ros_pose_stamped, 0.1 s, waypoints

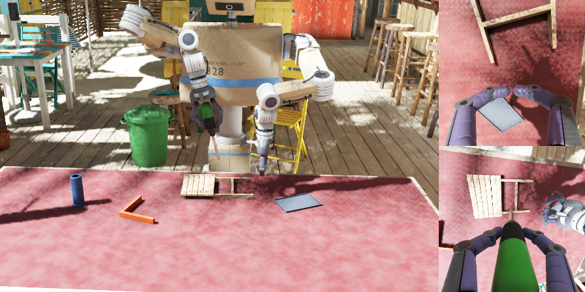R 351 -61 268, 4 24 -97, 0 97 24, 28, tips 0 -22 145, 0 23 146. L 355 133 83, 0 0 -100, -99 15 0, 4, tips 0 11 130, 0 -10 130. Base. Camera 1938 43 828, -93 -4 -37, -5 100 0
right_pose: {position: {x: 0.3509, y: -0.0615, z: 0.2684}, orientation: {x: 0.004, y: 0.993, z: 0.121, w: 0.018}}
right_gripper: {position: 0.0280}
right_thumb: {thumb_x: 0.0000, thumb_y: -0.0220, thumb_z: 0.1451}
right_index: {index_x: 0.0000, index_y: 0.0226, index_z: 0.1462}
left_pose: {position: {x: 0.3548, y: 0.1333, z: 0.0825}, orientation: {x: 0.651, y: -0.759, z: 0.001, w: 0.001}}
left_gripper: {position: 0.0044}
left_thumb: {thumb_x: 0.0000, thumb_y: 0.0109, thumb_z: 0.1302}
left_index: {index_x: 0.0000, index_y: -0.0100, index_z: 0.1305}
base: {forward: 0.0000, left: 0.0000, turn_left: 0.000}

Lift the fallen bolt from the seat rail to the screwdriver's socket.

right_pose: {position: {x: 0.3504, y: -0.0664, z: 0.2685}, orientation: {x: 0.003, y: 0.993, z: 0.117, w: 0.019}}
right_gripper: {position: 0.0137}
right_thumb: {thumb_x: 0.0000, thumb_y: 0.0042, thumb_z: 0.1326}
right_index: {index_x: 0.0000, index_y: -0.0163, index_z: 0.1253}
left_pose: {position: {x: 0.3544, y: 0.1292, z: 0.0836}, orientation: {x: 0.651, y: -0.759, z: -0.001, w: -0.001}}
left_gripper: {position: 0.0047}
left_thumb: {thumb_x: 0.0000, thumb_y: 0.0111, thumb_z: 0.1303}
left_index: {index_x: 0.0000, index_y: -0.0103, index_z: 0.1306}
base: {forward: -0.0044, left: -0.0522, turn_left: 0.044}
